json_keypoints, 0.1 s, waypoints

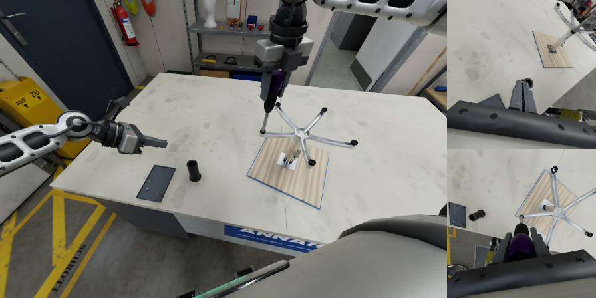R 440 -264 340, 0 -1 -100, 0 -100 1, 37. L 499 56 189, 13 -74 -66, -90 -36 23, 2. Base. Head -18 50. Camera 113 -24 571, 61 -20 -77, -31 -95 0
{"right": {"points": [440.0, -263.3, 459.7, 440.5, -236.1, 339.4, 440.4, -292.8, 340.0]}, "left": {"points": [484.3, 144.6, 268.0, 489.6, 52.0, 191.1, 509.1, 59.7, 186.2]}, "base": [0.0, 0.0, 0.000], "head": [-0.313, 0.873]}

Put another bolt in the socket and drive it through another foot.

{"right": {"points": [440.7, -264.5, 459.2, 440.9, -241.4, 339.2, 440.8, -288.2, 339.3]}, "left": {"points": [491.4, 137.4, 281.2, 499.7, 29.0, 229.5, 518.9, 33.6, 226.7]}, "head": [-0.304, 0.873]}
